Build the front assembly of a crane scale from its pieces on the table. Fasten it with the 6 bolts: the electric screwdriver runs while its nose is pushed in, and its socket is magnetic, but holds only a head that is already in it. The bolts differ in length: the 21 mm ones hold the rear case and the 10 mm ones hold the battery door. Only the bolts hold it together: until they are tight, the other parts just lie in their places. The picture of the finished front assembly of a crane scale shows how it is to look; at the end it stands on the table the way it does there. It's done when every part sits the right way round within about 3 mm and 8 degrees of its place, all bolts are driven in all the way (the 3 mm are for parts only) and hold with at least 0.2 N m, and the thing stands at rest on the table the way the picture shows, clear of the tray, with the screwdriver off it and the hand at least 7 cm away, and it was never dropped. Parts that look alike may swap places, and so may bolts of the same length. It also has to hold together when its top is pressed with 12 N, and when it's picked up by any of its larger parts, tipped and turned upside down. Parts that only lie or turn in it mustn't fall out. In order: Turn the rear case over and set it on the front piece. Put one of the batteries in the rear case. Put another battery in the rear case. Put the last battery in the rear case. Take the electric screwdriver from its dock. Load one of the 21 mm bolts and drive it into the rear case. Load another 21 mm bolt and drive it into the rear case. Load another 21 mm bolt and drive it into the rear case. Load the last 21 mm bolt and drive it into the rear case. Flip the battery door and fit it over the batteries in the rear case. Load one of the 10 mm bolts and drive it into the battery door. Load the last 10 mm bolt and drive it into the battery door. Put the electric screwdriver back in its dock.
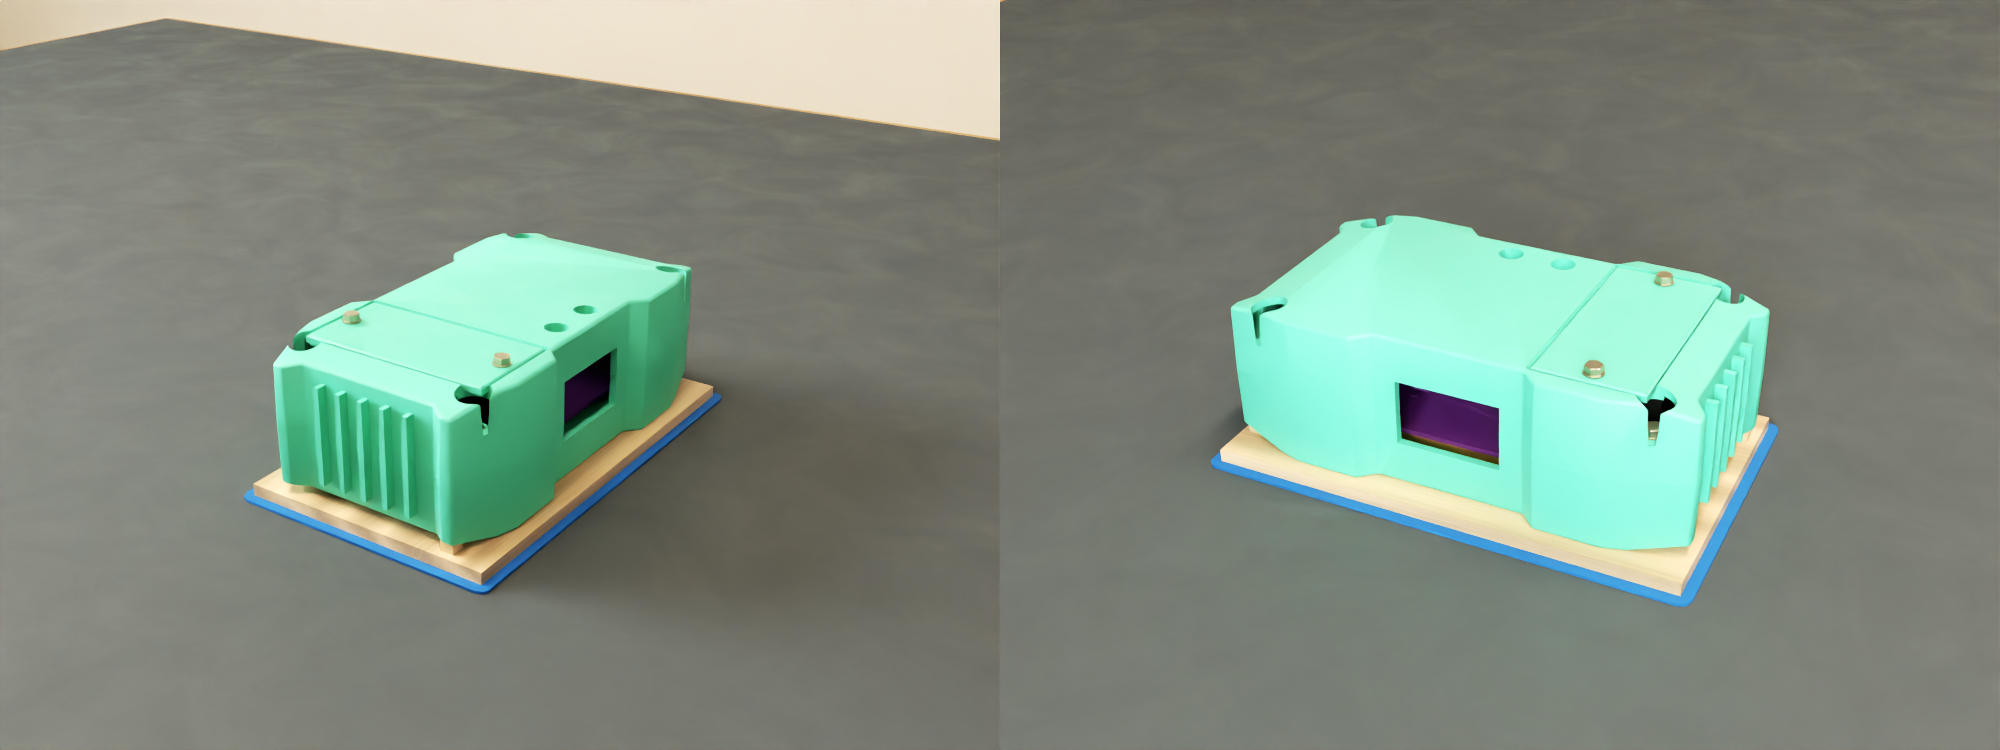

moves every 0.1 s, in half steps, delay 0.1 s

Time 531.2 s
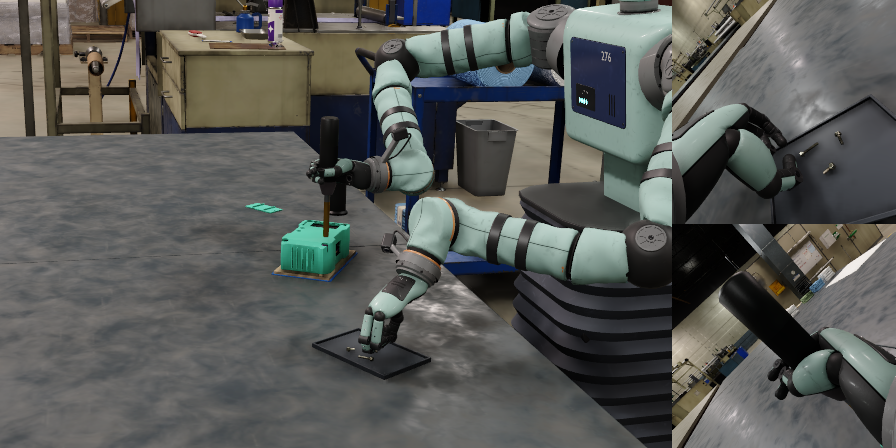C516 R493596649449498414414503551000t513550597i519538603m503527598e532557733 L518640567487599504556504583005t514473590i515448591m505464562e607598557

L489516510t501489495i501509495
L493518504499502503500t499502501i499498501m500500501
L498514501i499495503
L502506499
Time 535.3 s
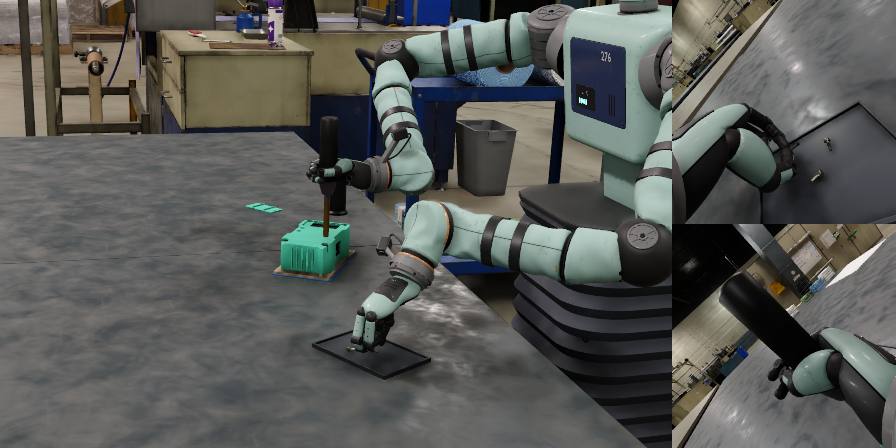C516 R493596649449498414414503551000t513550597i519538603m503526598e532557733 L516641568485599502557507582000t515466590i516455591m505463553e605598558

Rt499499501i498493497m501505503 L510484511500526500500
Rt498497502i498495497 L515480514500540500500
Rt498496503i498497499 L517478520502550499500
R500496500497500497500t497495503i498498499m502505503 L518478522502556499500
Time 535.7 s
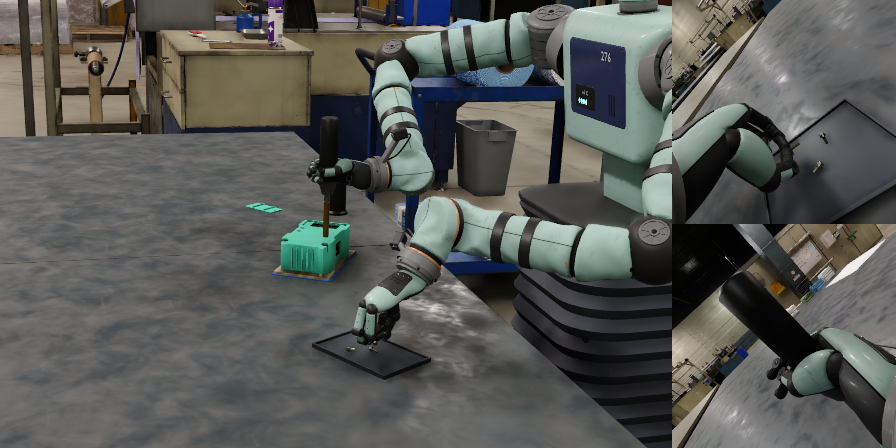C516 R493596649449498414414503551000t514548598i520539603m503527599e532557733 L517639570486599504572507569000t515466590i516455591m505463553e609595553

R497496497492502490500t498494504i498497499m502506504e498496492 L518480522502556499500e517454455
R494496494489502485500 L520486523502556499500
R493496492486502482500t498493504 L519488521502558499500
R493498492483504480500m502507504 L519492521501558497500
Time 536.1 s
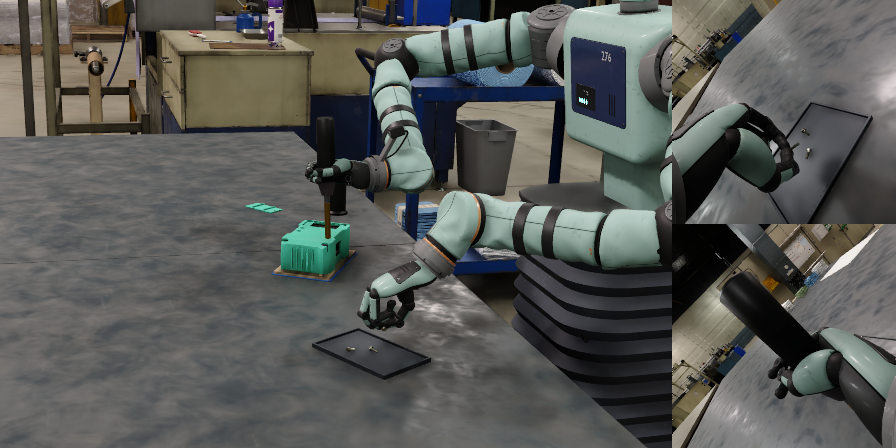C516 R492596648449497414415511551000t513548598i519541604m503528599e532557732 L521636576489599510594507534000t515465590i516455591m505463553e613586544

R491500492481504479500 L518494522501558497500
R491500492481502479500 L518496522502556499500
R493502492482502478500m502507505 L518496522502556499500
R493504492482504478500 L518496523502558499500
